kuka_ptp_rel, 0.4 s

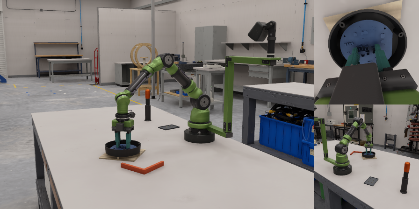R joints -1 40 13 90 -27 60 -50, 467 82 47, 0 0 -100, 78 -63 0, 40. Camera 932 1552 513, -39 -90 -17, -92 40 0

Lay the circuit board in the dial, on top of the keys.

PTP_REL {A1 0.00, A2 -0.04, A3 0.00, A4 0.05, A5 0.01, A6 -0.10, A7 0.06}
GRIP(51.2)
